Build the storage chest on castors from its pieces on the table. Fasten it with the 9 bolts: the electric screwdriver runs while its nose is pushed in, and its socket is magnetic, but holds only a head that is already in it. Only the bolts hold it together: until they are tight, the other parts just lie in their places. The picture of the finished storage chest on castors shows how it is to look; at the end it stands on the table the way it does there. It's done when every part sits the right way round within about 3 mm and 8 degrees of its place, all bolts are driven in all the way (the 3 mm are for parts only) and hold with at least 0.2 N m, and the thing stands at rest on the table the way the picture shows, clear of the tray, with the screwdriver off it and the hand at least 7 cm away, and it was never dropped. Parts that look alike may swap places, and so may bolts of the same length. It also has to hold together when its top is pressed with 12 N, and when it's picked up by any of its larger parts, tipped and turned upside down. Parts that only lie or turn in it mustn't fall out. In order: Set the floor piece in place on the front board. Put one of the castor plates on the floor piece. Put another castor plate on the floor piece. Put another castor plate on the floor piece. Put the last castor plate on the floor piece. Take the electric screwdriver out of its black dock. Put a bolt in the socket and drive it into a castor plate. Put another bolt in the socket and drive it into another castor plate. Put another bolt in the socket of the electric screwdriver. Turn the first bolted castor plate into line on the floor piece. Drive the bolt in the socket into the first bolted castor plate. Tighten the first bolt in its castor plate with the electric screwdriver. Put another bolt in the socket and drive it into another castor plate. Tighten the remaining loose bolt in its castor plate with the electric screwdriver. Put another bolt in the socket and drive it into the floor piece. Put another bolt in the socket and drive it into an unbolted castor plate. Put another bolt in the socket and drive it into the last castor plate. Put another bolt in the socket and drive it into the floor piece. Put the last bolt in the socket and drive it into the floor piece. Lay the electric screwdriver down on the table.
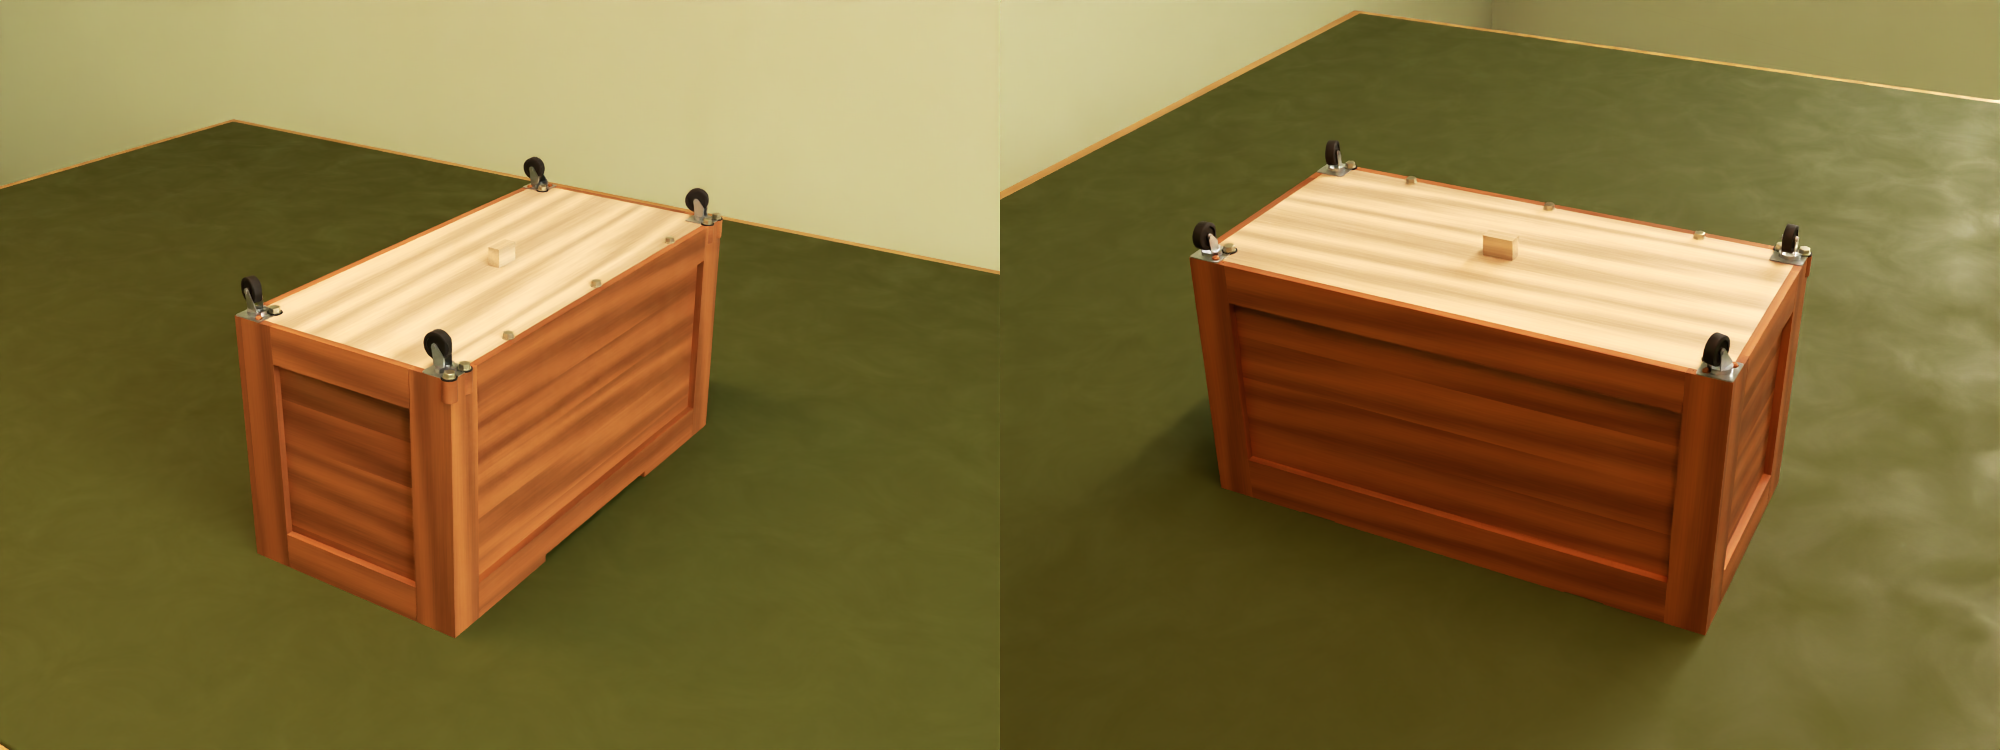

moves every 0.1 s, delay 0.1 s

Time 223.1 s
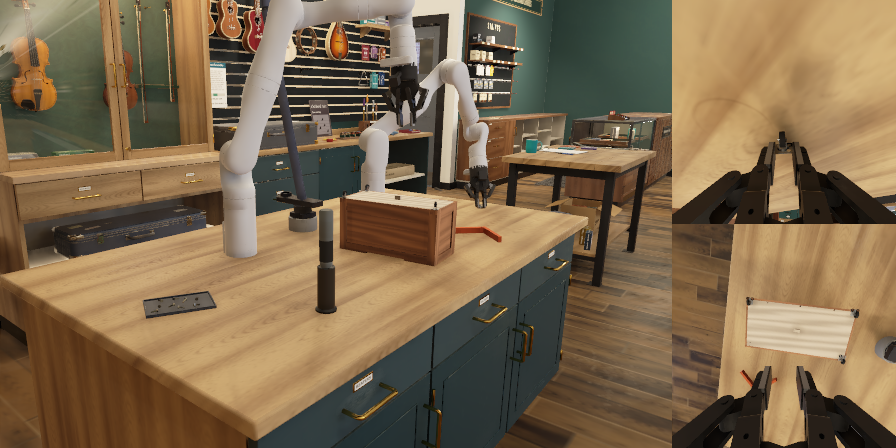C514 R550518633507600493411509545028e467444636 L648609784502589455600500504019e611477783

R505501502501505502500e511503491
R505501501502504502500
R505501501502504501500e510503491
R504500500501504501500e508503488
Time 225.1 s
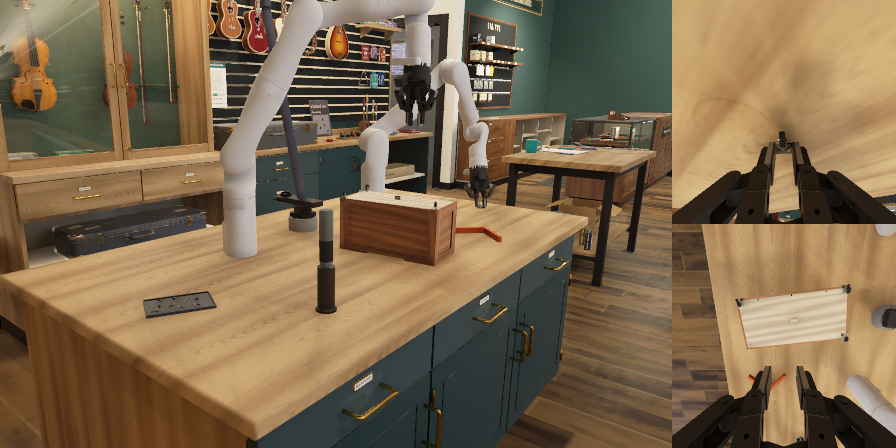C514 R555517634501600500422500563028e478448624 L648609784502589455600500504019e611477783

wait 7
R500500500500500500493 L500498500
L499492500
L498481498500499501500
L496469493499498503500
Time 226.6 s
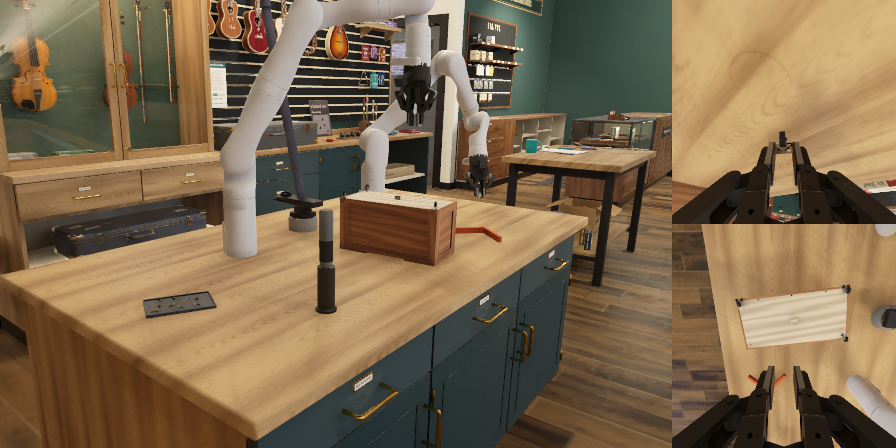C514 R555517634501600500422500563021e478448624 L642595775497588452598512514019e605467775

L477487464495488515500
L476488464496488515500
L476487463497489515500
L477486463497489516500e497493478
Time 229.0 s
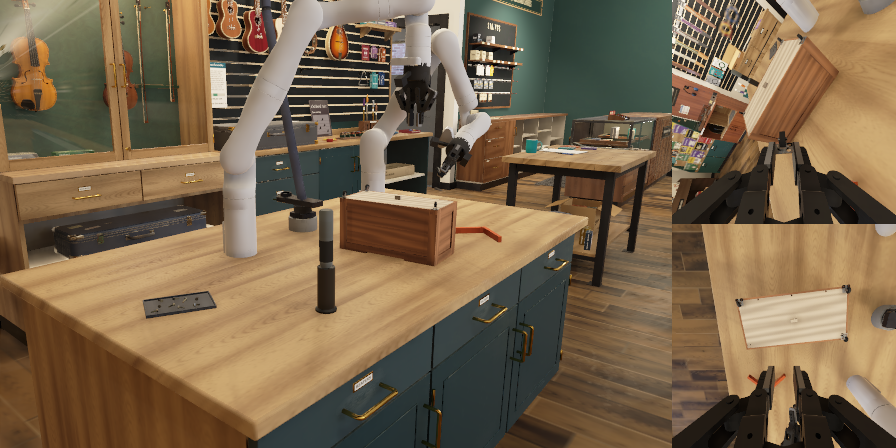C514 R555517634501600500422500563021e478448624 L585557682449543426473573562019e591455730

L477486465502495519500
L478489466503495519500
L477489465503496518500
L476487464503496518500
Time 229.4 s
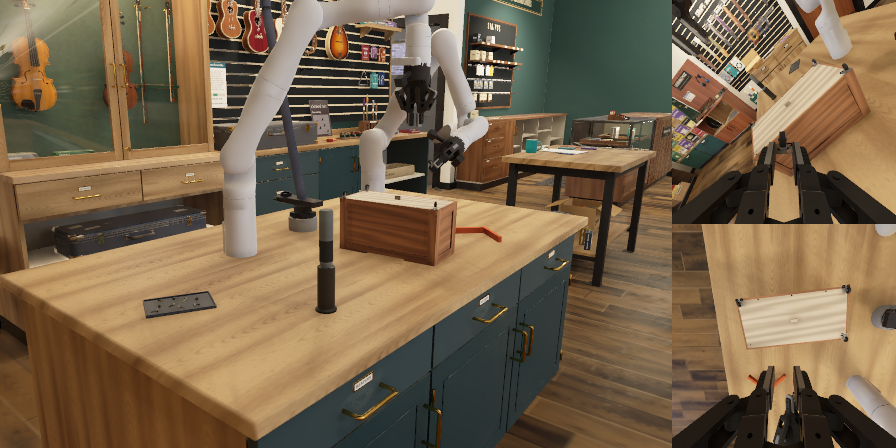C514 R555517634501600500422500563021e478448624 L576552667443532424450560563019e589456723

L476486465504497519500e493503479
L476486467504497519500
L477486467504497519500
L476485466504498519500
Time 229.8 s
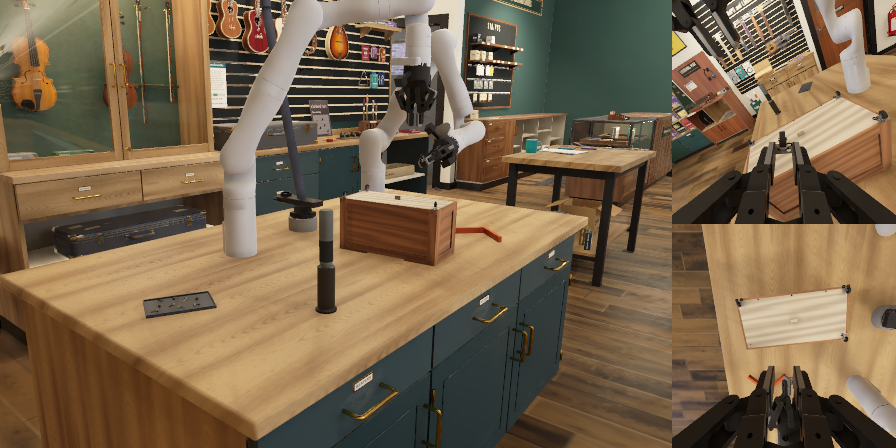C514 R555517634501600500422500563021e478448624 L566546653439520423434540563019e586457715

L476484465504499519500
L476482464504499518500
L477483465504499518500
L479485466504499517500
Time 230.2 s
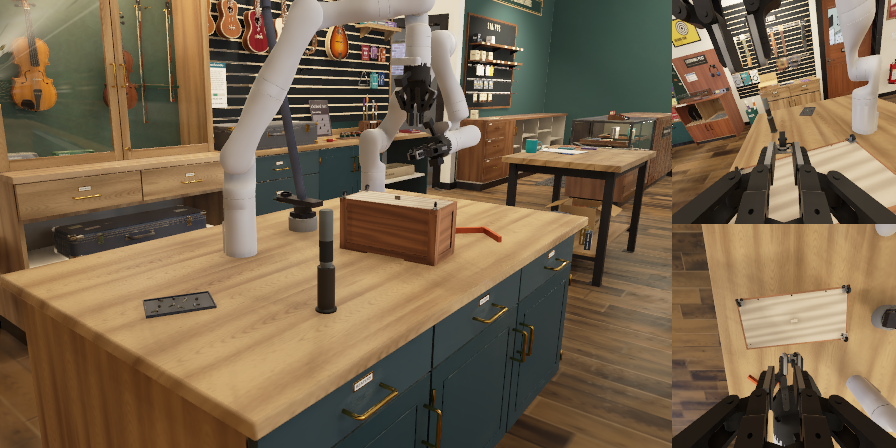C514 R555517634501600500422500563021e478448624 L556539638436509424425516565019e583459707

L480490468503499513500
L481494471501500508500
L485498477500500504500
L490500484500499502500
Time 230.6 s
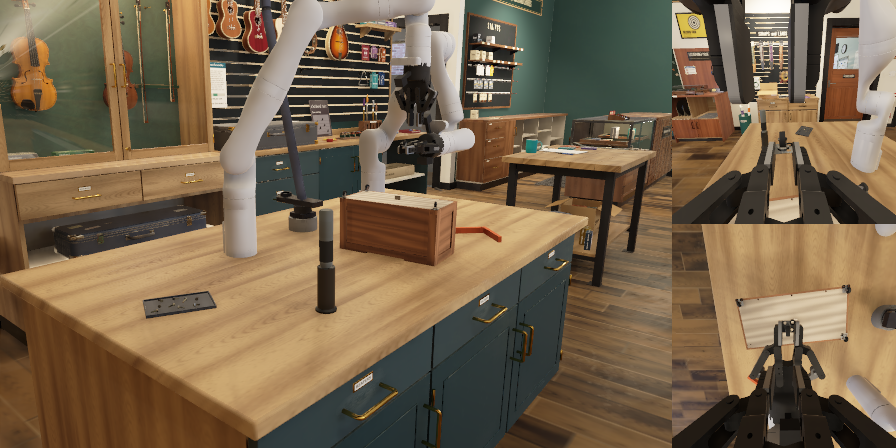C514 R555517634501600500422500563021e478448624 L547536625435501424424500565019e580461701

L495501491
hold
hold
L500500500
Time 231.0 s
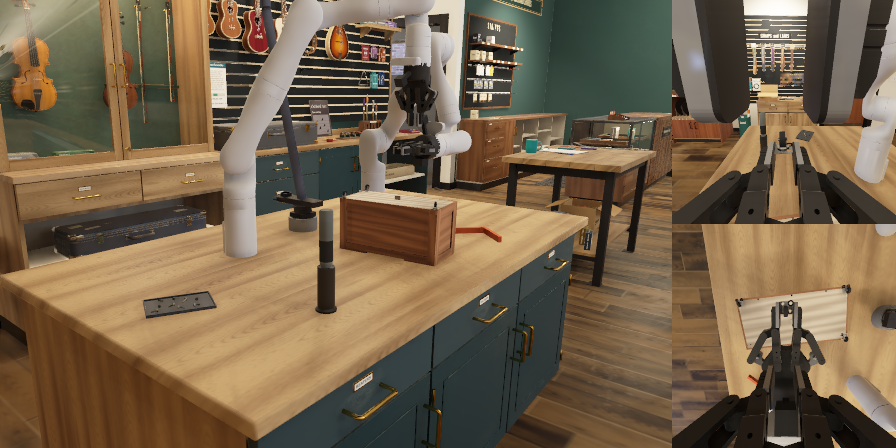C514 R555517634501600500422500563021e478448624 L545536622436500424424499564019e580461700

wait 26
R499501499
R496503495501500500500
R491504489502500500500
R485506481504500500500e483492484
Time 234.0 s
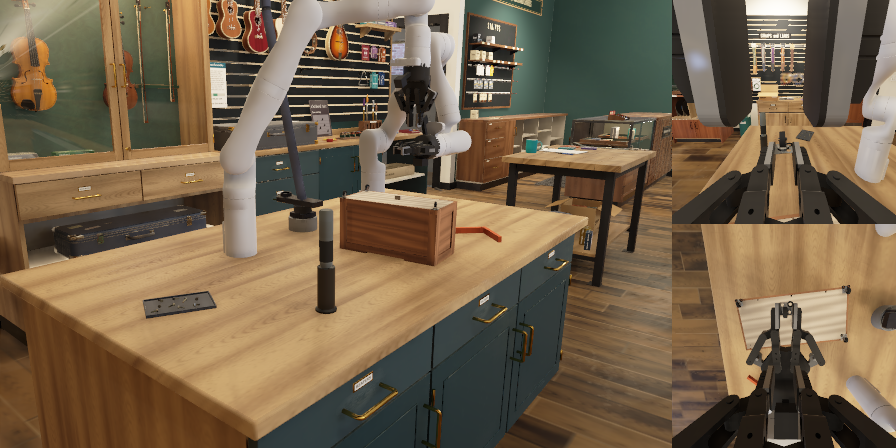C514 R554518632500600501422500563021e476447623 L545536622436500424424500564019e580461700

R480508477505499500500
R479509477504499500500
R482508484504500500500
R490509490
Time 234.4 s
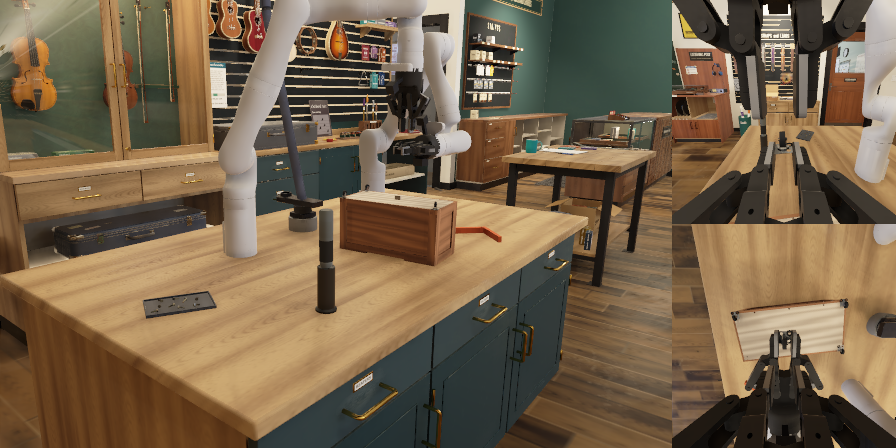C514 R546522624500600507422496562021e467443617 L545536622436500424424500564019e580461700

R496509495501500501500
hold
R500502499
hold
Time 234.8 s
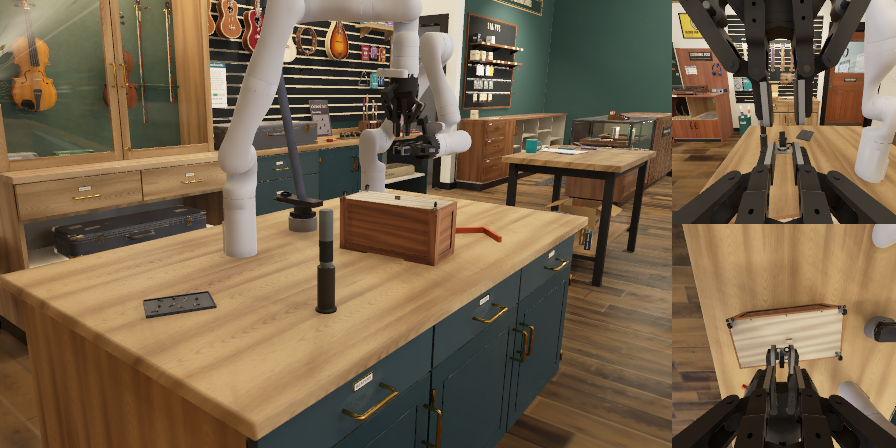C514 R545524622500600509422494562021e466443616 L545536622435500424424500565019e580461700

hold
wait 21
R500502500
R500506500501500501500
R500508500
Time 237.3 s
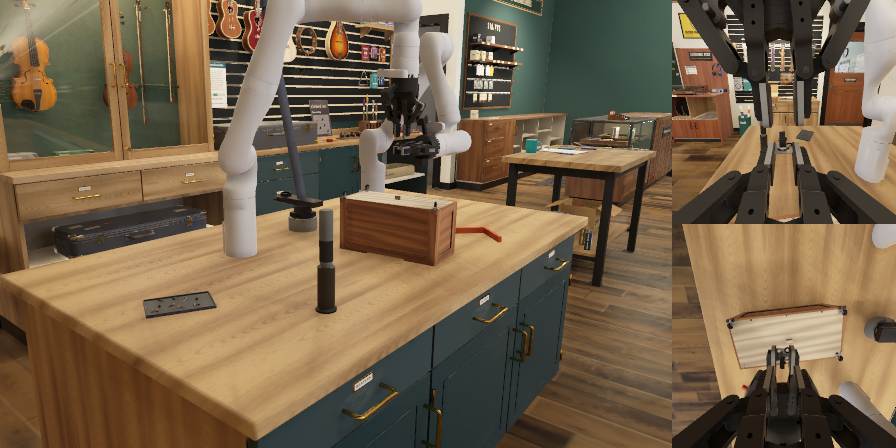C514 R545525622500600509422494562021e467443616 L545536622436500424424500564019e580461700

R500509499
R500507500
R501507500
R500504500
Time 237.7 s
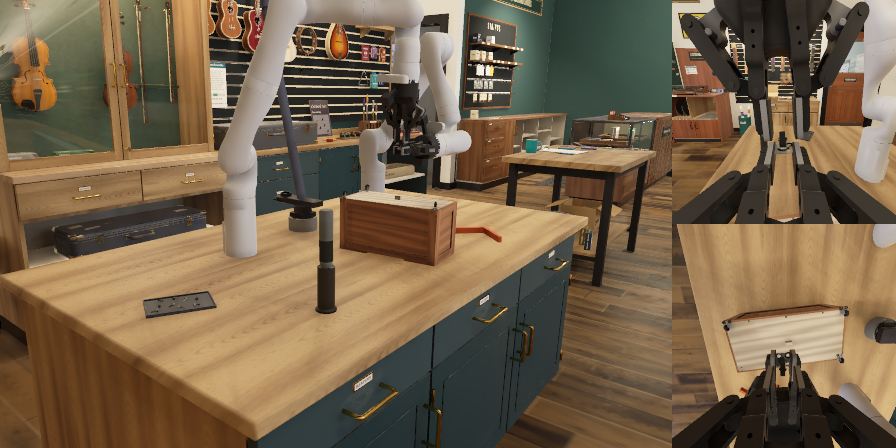C514 R545528622499600510422493562021e467444616 L545536622436500424424500564019e580461700

R500502500
hold
R500500500500500500479
hold
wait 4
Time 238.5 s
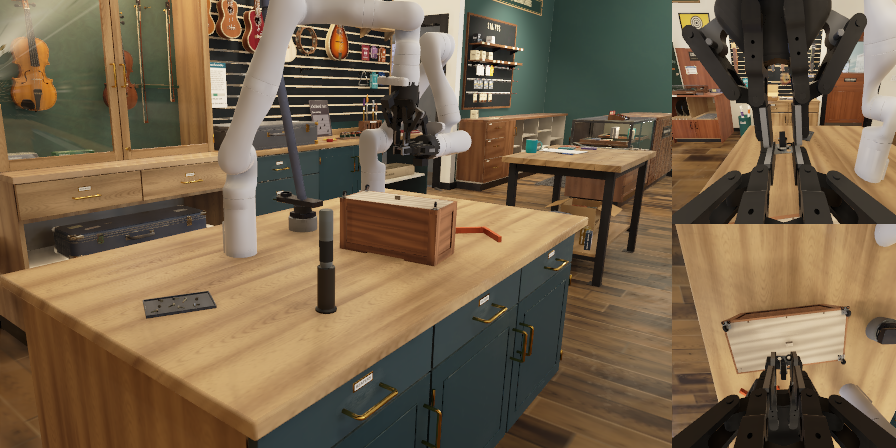C514 R545529622499600510422493562021e467444616 L545536622436500424424500564019e580461700

hold
hold
hold
hold
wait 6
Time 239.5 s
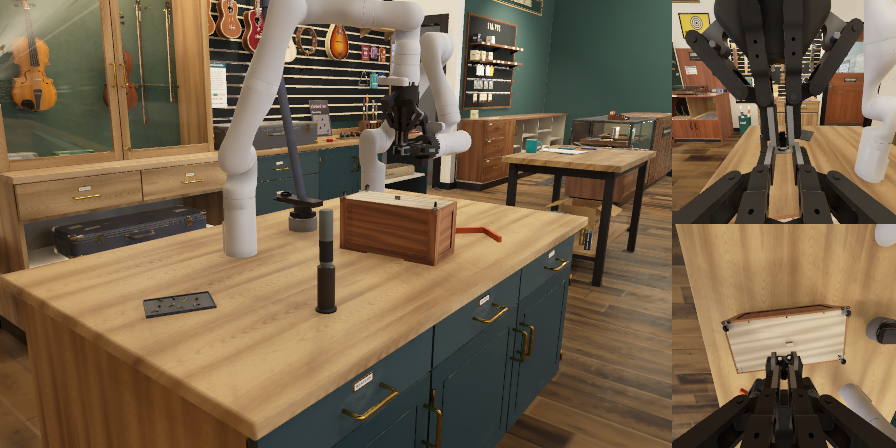C514 R545529622499600510422493562008e467444616 L545536622435500424424500565019e580461700

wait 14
L500500500500500500517
hold
hold
hold
L500500500
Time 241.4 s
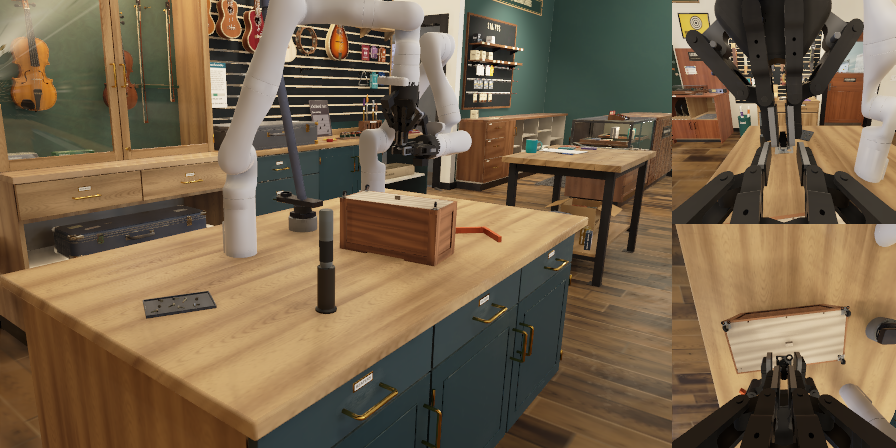C514 R545529622499600510422493562008e467444616 L545536622435500424424500565035e580461700

hold
hold
R502497500 L504500505
R506495499 L509501511
R516503499499499500500 L519501520501499499500e505497510
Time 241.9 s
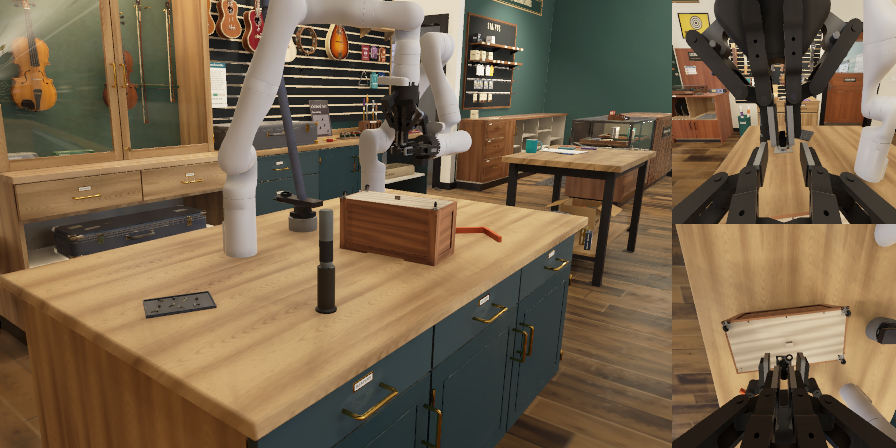C514 R545528622499600510422493562008e468444616 L546536623435500424424500565036e581461701

R527517498498497500500 L526500528503499499500
R536529499497496500500 L534501532507497497500
R541532499497497499500 L536504533512495495500
R542534500497497498500 L537504530515493493500
